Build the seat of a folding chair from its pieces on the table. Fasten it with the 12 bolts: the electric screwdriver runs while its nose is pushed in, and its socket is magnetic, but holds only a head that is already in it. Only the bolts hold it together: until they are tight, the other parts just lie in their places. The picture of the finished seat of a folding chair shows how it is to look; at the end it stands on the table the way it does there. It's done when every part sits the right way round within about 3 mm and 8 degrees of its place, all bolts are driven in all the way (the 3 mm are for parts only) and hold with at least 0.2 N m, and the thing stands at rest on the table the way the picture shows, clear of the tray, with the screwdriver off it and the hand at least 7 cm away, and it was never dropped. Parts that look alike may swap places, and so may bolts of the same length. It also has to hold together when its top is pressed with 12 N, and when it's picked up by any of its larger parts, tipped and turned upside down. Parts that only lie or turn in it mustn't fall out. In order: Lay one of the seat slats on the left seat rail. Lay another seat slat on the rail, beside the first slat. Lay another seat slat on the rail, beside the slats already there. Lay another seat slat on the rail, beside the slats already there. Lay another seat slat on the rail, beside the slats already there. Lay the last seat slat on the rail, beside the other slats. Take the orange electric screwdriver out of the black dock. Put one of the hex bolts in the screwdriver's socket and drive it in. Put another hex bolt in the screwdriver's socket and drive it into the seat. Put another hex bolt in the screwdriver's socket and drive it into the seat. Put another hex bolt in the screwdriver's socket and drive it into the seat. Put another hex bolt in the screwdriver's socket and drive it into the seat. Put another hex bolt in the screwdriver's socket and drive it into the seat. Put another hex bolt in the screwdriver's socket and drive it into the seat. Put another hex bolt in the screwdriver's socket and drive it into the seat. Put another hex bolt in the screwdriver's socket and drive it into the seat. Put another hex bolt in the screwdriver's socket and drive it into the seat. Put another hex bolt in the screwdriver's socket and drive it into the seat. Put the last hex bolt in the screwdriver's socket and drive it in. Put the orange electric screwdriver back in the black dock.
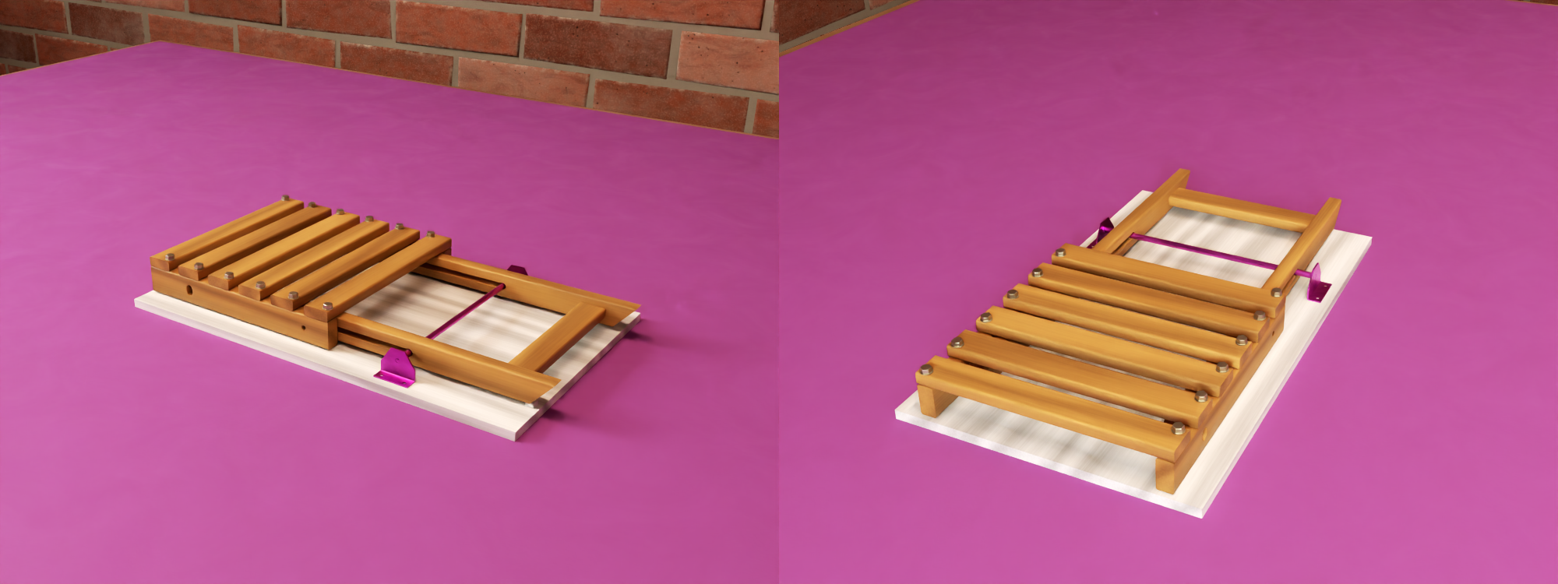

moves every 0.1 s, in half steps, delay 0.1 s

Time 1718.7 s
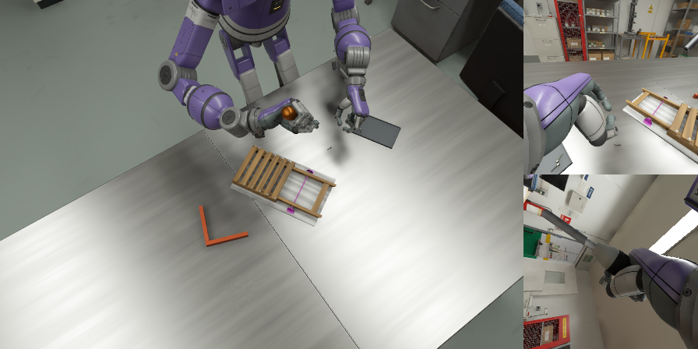C563 R524683372570488429556447564000t536565602i520537570m505535569r491532564e426716442 L560748417463587467446509584003t518466607i518440608m507457572r490459566e570736525

R481442480496494501500 L532498516528504471500m500500502
R492466490498496502500 L519500510516504481500
R495484495 L509500504508502489500
R498496498m500510487
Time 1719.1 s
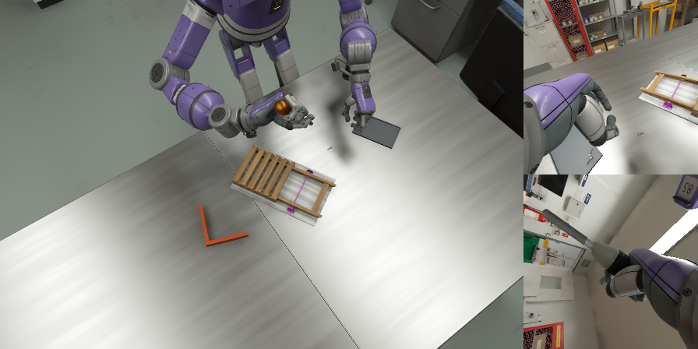C563 R522677370572488431554448566000t536565602i520537570m506535569r491532564e424710437 L564748419474594477449507586003t518466606i518440608m507457574r490459566e575733521

hold
hold
hold
hold
Rt498505497
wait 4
Ri501509485
hold
hold
Rm499510487
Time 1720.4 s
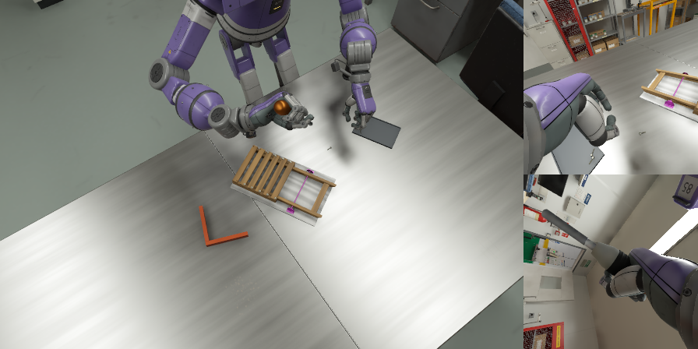C563 R522677370572488431554448566000t535565602i520537570m506535570r491532563e424710437 L564748419473594477449506586003t518466606i518440608m507457574r490459566e575733520

hold
hold
hold
hold
Ri502509485
Rm500510487
Rt498506497
hold
hold
Rm501510488
hold
hold
Rm500510487
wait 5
Rt497506496
hold
Rr499512489
hold
hold
hold
Rt498505496
hold
Rr499512490
hold
hold
hold
hold
Rt498504498m499510487
hold
hold
hold
hold
Rt499505498
Rm500510486
hold
Rt498505497
hold
hold
Rm501510487
hold
hold
hold
Rt498505496
hold
hold
Rm500510487
hold
hold
hold
hold
Rt498504498
Rr498512490
hold
hold
hold
Rm499510487
Rr499512490
hold
L498502500502502500500
Rm500510487 L494508497503506494500
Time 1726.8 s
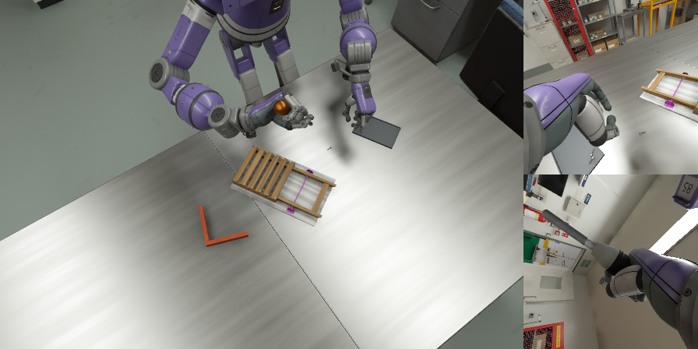C563 R522677370572488431554448566000t536565601i520537570m505535569r491532563e424710437 L564749419473594478449506586003t518466606i518440608m507457574r490459566e575733520

L485518493504510489500
L472532487508518481500
L459544480511524474500
L455560479512526470500
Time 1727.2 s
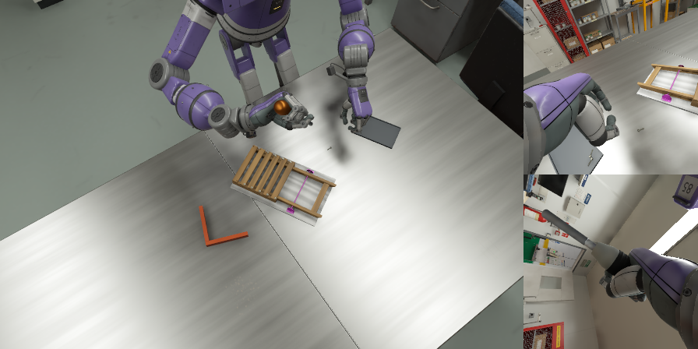C563 R522677370572488431554448566000t536565601i520537570m505535569r491532563e424710437 L560753417481597484458507591003t518466606i518440608m507457574r490459566e575732516

L457570482511524472500
Rm501510487 L470568488508518481500
L481562492504510489500
L494548499501504494500
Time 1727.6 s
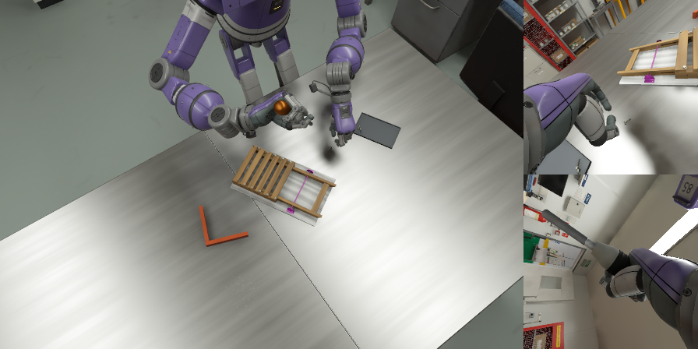C563 R522677370572488431554448566000t536565601i520537570m506535569r491532563e424710437 L553767414496600492474506596003t518466606i518440608m507457574r490459566e571733512

Rt498505498 L498532502500502498500
Rr499512491 L500518502
L500508500
Rm500510487
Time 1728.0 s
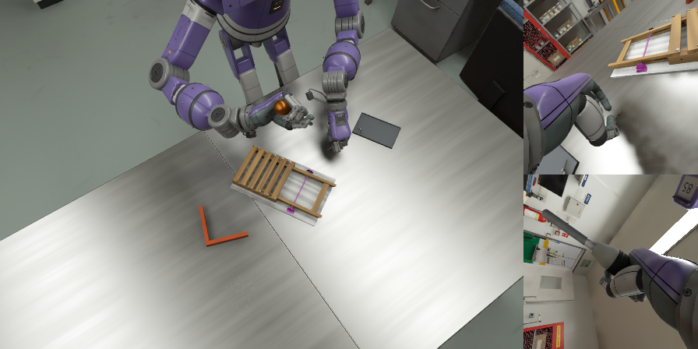C563 R522677370572488431554448566000t536565602i520537570m506535569r491532564e424710437 L553773414498600493475506597003t518466606i518440608m507457574r490459566e570733513

hold
hold
Rt498506496
L500500500
hold
hold
Rr499512490
hold
hold
hold
hold
hold
hold
hold
Rm499510487
hold
hold
hold
Rm500510487
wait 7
Rm501510487
hold
hold
hold
Rr499512489
hold
Rm500510487
hold
hold
hold
hold
Rt499506496r499512490
hold
hold
hold
Rt498505496
hold
Rm499510487 L500502500
L496506499
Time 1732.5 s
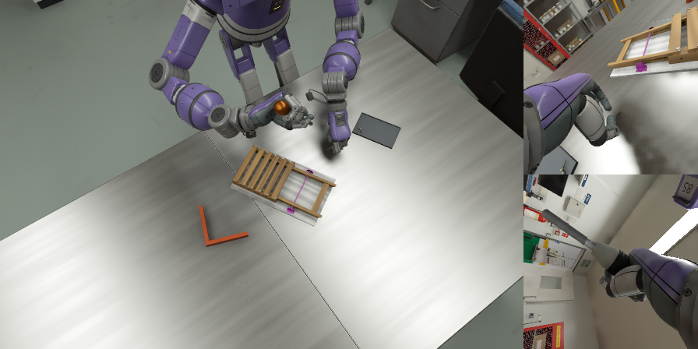C563 R522677370572488431554448566000t536566601i520537570m506535569r491532563e424710437 L553773414498600493475506597003t518466606i518440608m507457574r490459566e570733513

Rt498505498 L492508499
Rt498504498m500510487 L491508496
L493508497
L494508497500498500500
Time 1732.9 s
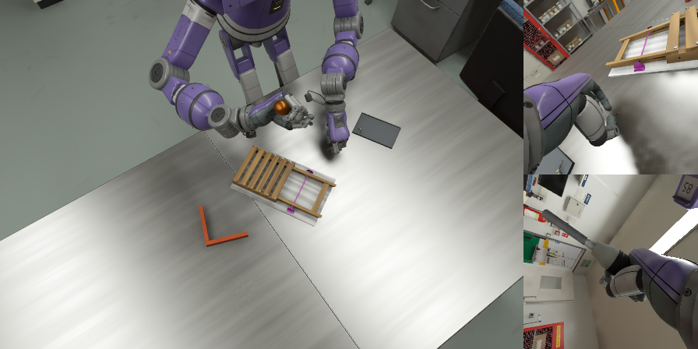C563 R522677370572488431554448566000t536566601i520537570m505535569r491532563e424710437 L551775413498600493475506597003t518466606i518440608m507457574r490459566e569733512

L498508500
L500508500
L502512500e506498499
L502514500
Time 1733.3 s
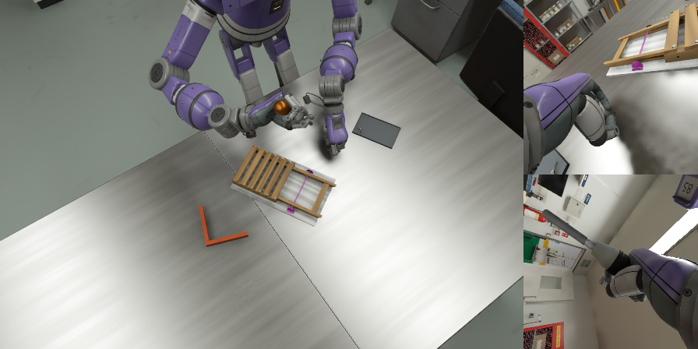C563 R522677370572488431554448566000t536566601i520537570m505535569r491532563e424710437 L551777413498600493474506596003t518466606i518440608m507457574r490459566e569733512

Rt498504498 L502512500
L500500500
hold
hold
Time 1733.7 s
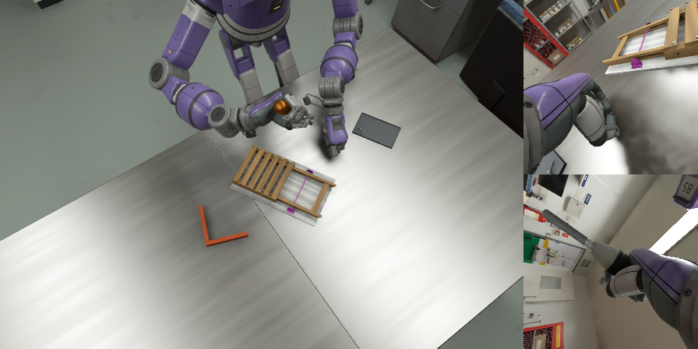C563 R522677370572488431554448566000t536565602i520537570m505535569r491532563e424710437 L551778413498600493474506596003t518466606i518440608m507457574r490459566e569733512

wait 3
Rm501510487r499512491
hold
L500502500
L502506500t500499500i500501500
Rm500510487
Rr499512490 L502506502t500497499i500503499m500500499r500500498
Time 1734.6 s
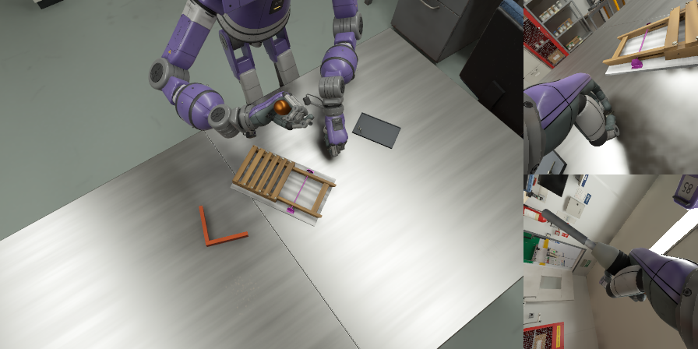C563 R522677370572488431554448566000t536565602i520537570m506535569r491532564e424710437 L551778413498600493474507596002t518466606i518441608m507457574r490459566e569733512

Lt500494498i501505497m500500497r500500497
Li501505497r500500497
Lm500500497r500500497
L500504500t500498500i500502500m500500497r500500497
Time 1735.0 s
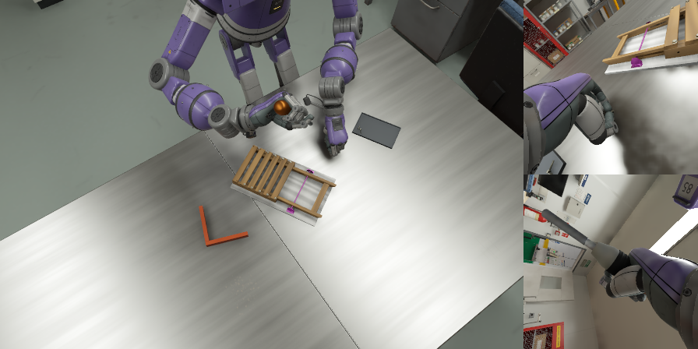C563 R522677370572488431554448566000t536565602i520537570m506535569r491532564e424710437 L551778413498600493474506596000t518460604i519445605m507457570r490459562e569733512

Lm500500497
L500504500t500498500i500502500m500500497r500500497
Lt500500501i500501501m500500497
L500506500m500499498r500499498
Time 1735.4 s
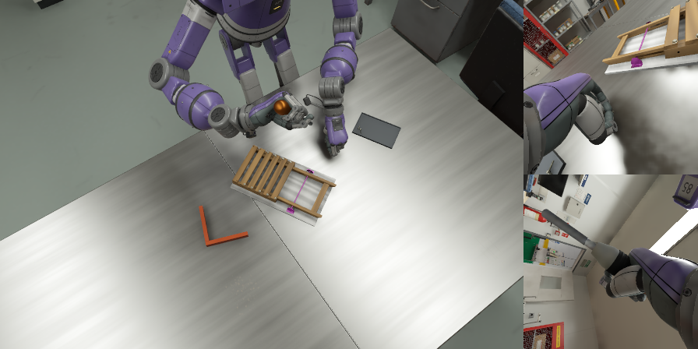C563 R522677370572488431554448566000t536565602i520537570m506535569r491532564e424710437 L551778413498600492474507596000t518460604i519446606m507457567r490459559e569733512

Lr500499500
Lt500499501i500501500
Lm500500501
Rm499510487
L500504500r500500501
hold
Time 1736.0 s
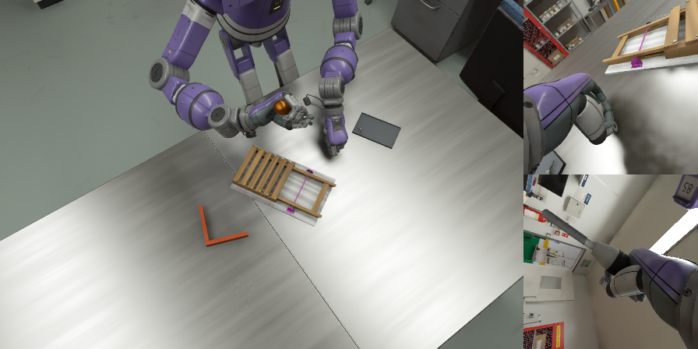C563 R522677370572488431554448566000t536565602i520537570m505535569r491532564e424710437 L551778413498600493474507596000t518460604i519446606m507456566r490458559e569733512

L500506500
Rm500510487 Li500502500
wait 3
Ri501509485
hold
Le419522517
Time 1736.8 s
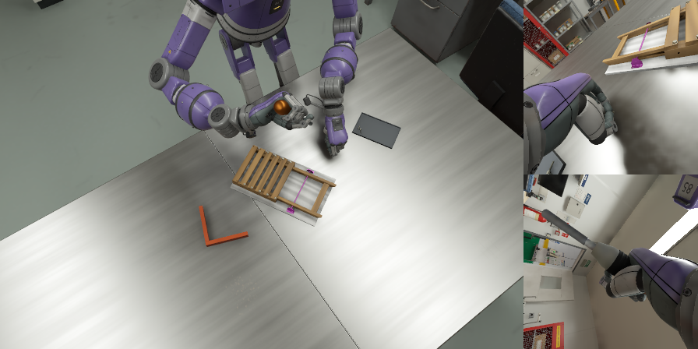C563 R522677370572488431554448566000t536565602i520537570m505535569r491532564e424710437 L551778413498600492474507596000t517460604i519446606m507456566r490458560e569733512

Rt498505498r498512490
Lt500498500
hold
Rm501510487 L500502502t501498500
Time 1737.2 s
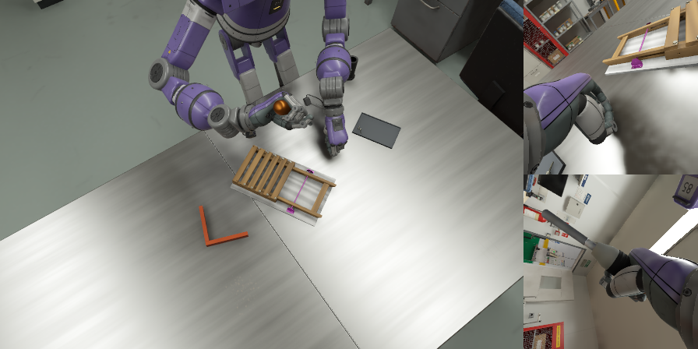C563 R522677370572487431554448566000t536565603i519537570m505535569r490532564e424710437 L551778413498600492474507596000t517459605i519446606m507456566r490458560e559736514

L500498502m500500501e510498500
Rr499512490 L503490505500504500500t501499500
L511480506500510500500t501498500i501503499
Rt498506496 L522472510500522500500i501504498
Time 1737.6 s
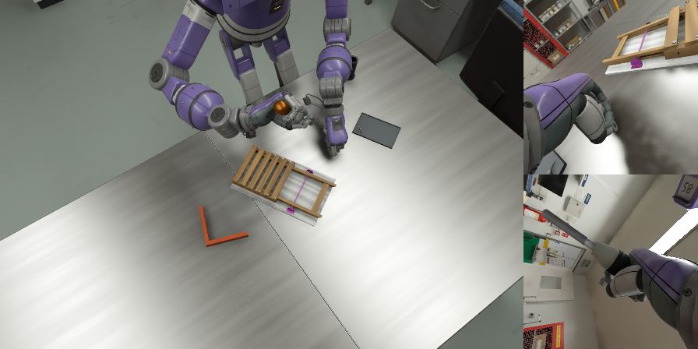C563 R522677370572488431554448566000t536565603i519537570m506535569r491532564e424710437 L552776413498600493477507597000t518459605i519446607m507456567r490458560e562736514

L536474515500534500500t500497499m500500499r500500499
Ri502509485m500510487 L551478520500548500500t500496498i501505497m500500498r500500498
L565480524500558500500t500495498i501506497m500500497r500499498
L574480530500566500500r500499498
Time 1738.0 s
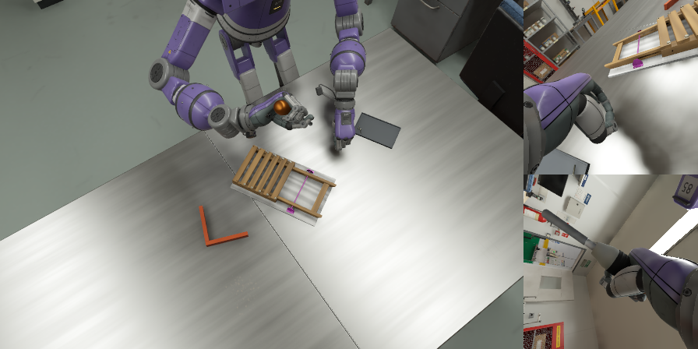C563 R522677370572488431554448566000t536565602i520537570m506535569r491532564e424710437 L560772416497600493502507600000t518459606i520446607m507456566r490458558e580731517

L573484534502568502500t500495497m500499498r500499498
Rr499512489 L577488533502570502500
L578492529502570502500
L578496527500568502500m500500499
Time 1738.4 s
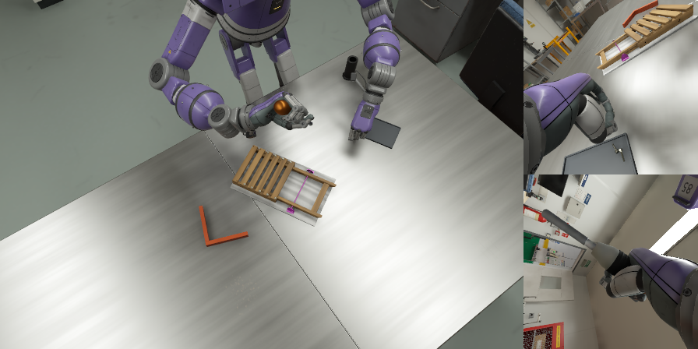C563 R522677370572488431554448566000t536565602i520537570m506535569r491532563e424710437 L575769423495600496548506587000t518459606i520447608m507455563r490457556e599719518

L574502528500568502500
L566510527500564502500
L555514523500556502500
L539518518502540500500t501495497
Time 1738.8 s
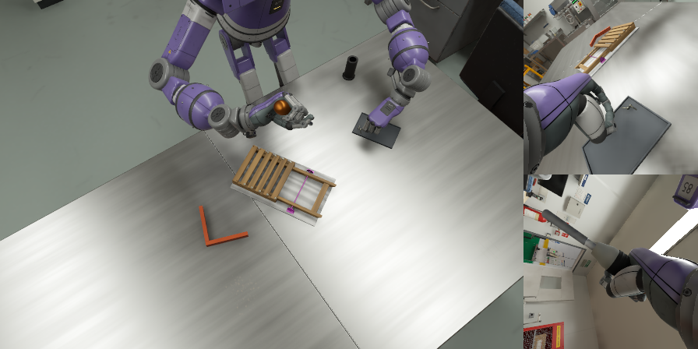C563 R522677370572488431554448566000t536565602i520537570m506535569r491532563e424710437 L590771429492600499584507554000t518459606i520447608m507455563r490457556e603712510

L530518514502526500500
L517518507500514500500
L508518501
Rr499512490 L500514500i501505496
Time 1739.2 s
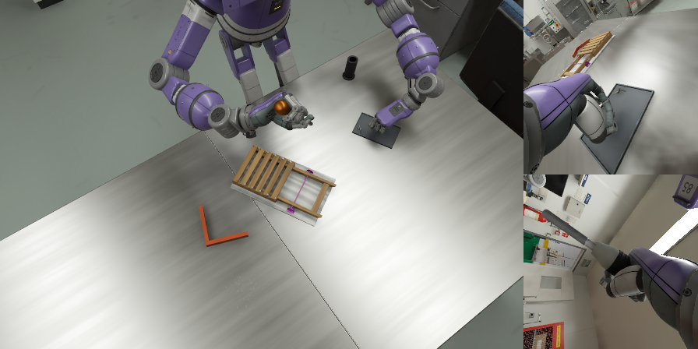C563 R522677370572488431554448566000t536565602i520537570m506535569r491532563e424710437 L595774431492600500590508542000t518459606i520447608m507455563r490457556e602711505

hold
hold
Rt498505496
hold
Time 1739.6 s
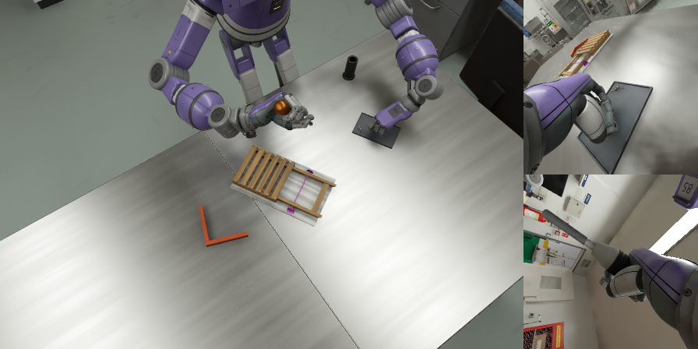C563 R522677370572488431554448566000t535566601i520537570m506535569r491532563e424710437 L595775431492600500590507543000t518459606i520447607m507455563r490457556e601711505

hold
L500502500
L500508500
L500510500
L500510500
L500512500
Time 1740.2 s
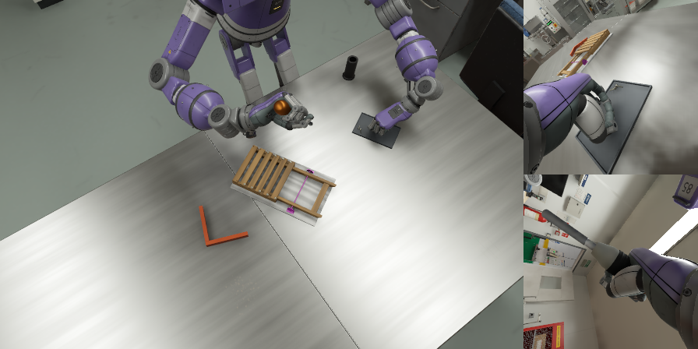C563 R522677370572488431554448566000t535566601i520537570m506535569r491532563e424710437 L595777431492600500590507543000t518459606i520447607m507455563r490457556e601711505

Rm499510487 L500514500
L500500500
hold
Rm500510487
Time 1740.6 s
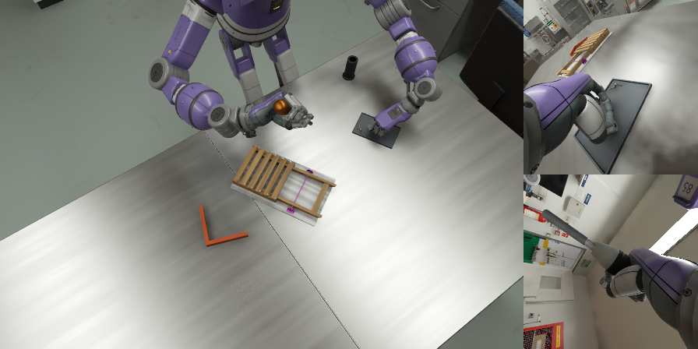C563 R522677370572488431554448566000t535566601i520537570m505535569r491532563e424710437 L595777431492600500590507543000t518459605i520447607m507455563r490457556e601711504

hold
Rt498504498
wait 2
Lt500497499i500505498
Rr500512491 Lt500499499i500502499
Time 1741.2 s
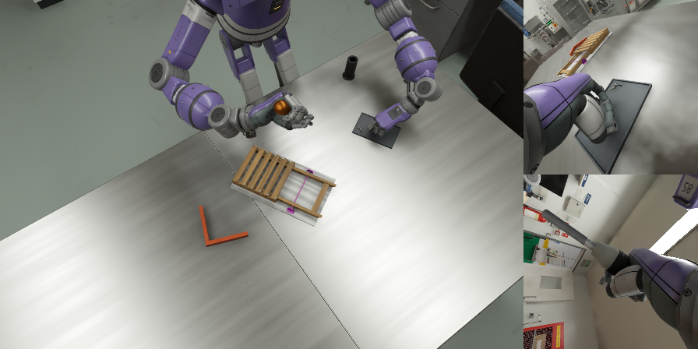C563 R522677370572488431554448566000t535565602i520537570m505535569r491532563e424710437 L595777431492600500590507543000t518459605i520447607m507455563r490457556e601711504

Lt500501500i500499500
Lt500501500i500498500
Ri502508485r499512490 Lt500502500i500497500
Rm501510487 Lt500503500i500496500m500501502r500501502
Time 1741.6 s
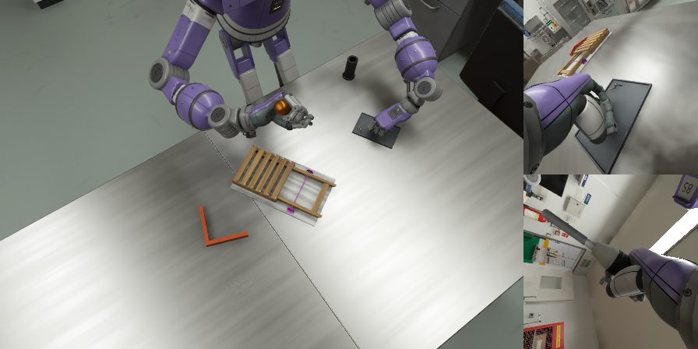C563 R522677370572488431554448566000t535565602i520537570m505535569r491532564e424710437 L595777431492600500590507543000t518460605i520445607m507455563r490457556e601711504

Lt500504501i499497501m500501506r500501505
Lr500501505
Rm500510487 L500498500t500503501i499498501m500500504r500501504
L502492502t500503501i500498500
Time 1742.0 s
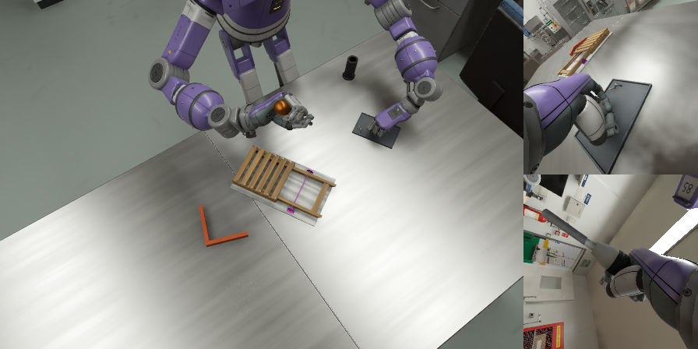C563 R522677370572488431554448566000t535565602i520537570m506535569r491532564e424710437 L595777431492600500590507543001t518464606i519441608m507456569r490459562e601711504

L502484502
L500478502i500499500m500500502r500501501
L498478500i499500500m499500504r500501502
L498486500i499500500r500501503
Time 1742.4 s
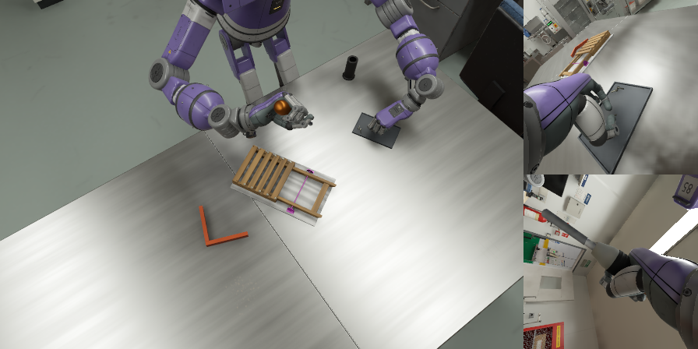C563 R522677370572488431554448566000t535565602i520537570m506535569r491532564e424710437 L595773431492600500590507543003t518466607i519440608m507456571r490460563e602711506

Rr498512490 Lm500500503
Lr500500502
L500500500
hold
hold
hold
hold
hold
Rt499505497r499512490
Rm499510487
hold
hold
Rm500510487
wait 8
Rt498506497
hold
Ri501509485
Rm501510487
hold
hold
Rm500510487
hold
hold
hold
Rr499512489
Rt497505497
Ri502509485 L500490500
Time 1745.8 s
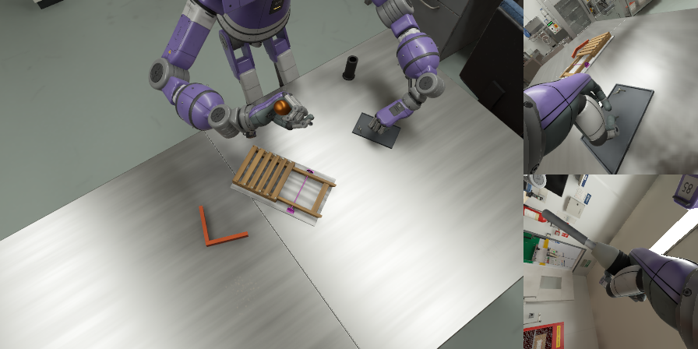C563 R522677370572488431554448566000t536565602i520537570m506535569r491532563e424710437 L594772431492600500590507543003t518466607i518440608m507456574r490460566e602711506

L500478500
Rt498505497 L500464500500498500500
L500456502500494500500
L502454502500482500500
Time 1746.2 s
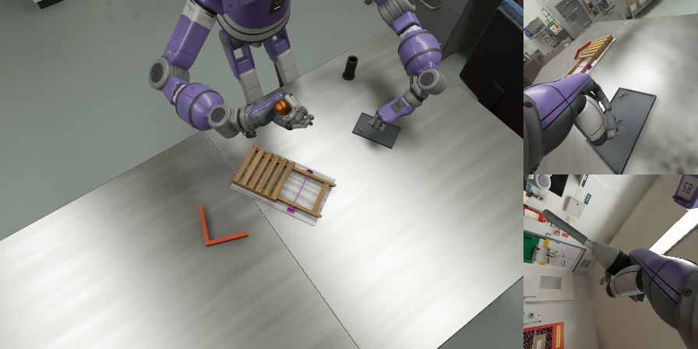C563 R522677370572488431554448566000t535565602i520537570m506535569r491532563e424710437 L594766431492600500589507544003t518466607i518440608m507456574r490460566e604709508

Rr499512490 L502458500500470500500i500499500
L502474500502456500500
L502488502500444500500
L499498504500436502500
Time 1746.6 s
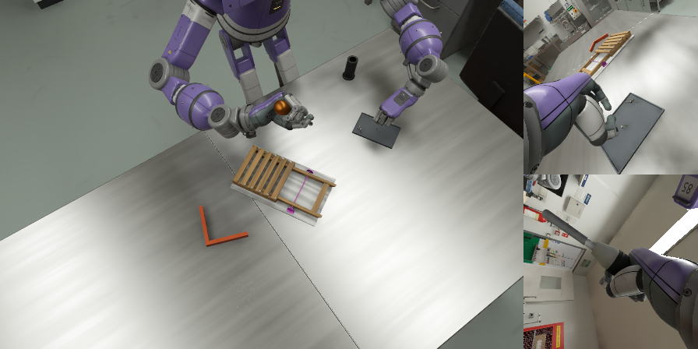C563 R522677370572488431554448566000t535565602i520537570m506535569r491532563e424710437 L595760431493600498573506568003t518466607i518439608m507456574r490460566e607710518

L499500506500432502500t500501500
L501502504500432500500
L501502504498432500500
L499502504498432500500
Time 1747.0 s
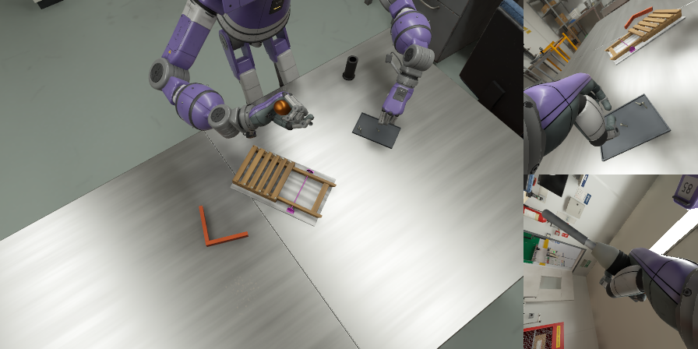C563 R522677370572488431554448566000t535565602i520537570m506535569r491532563e424710437 L595760432494600495533506594004t518467607i518439608m507456574r490460566e606713530

L499500504500432500500
L499502504500430500500
L499502504500430500500
L499504504500432500500
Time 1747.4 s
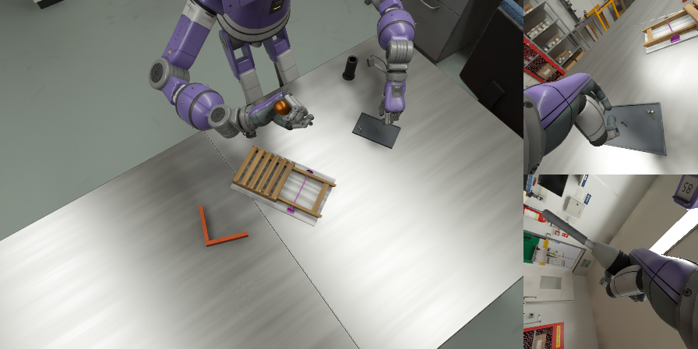C563 R522677370572488431554448566000t535565602i520537570m506535569r491532563e424710437 L595761432497600493485507599004t518467607i518439608m507456574r490460566e599720534

L499504504500432500500
Rt499505497 L499504504500430500500
Rm499510487 L499504504502430498500
L499506504502430498500
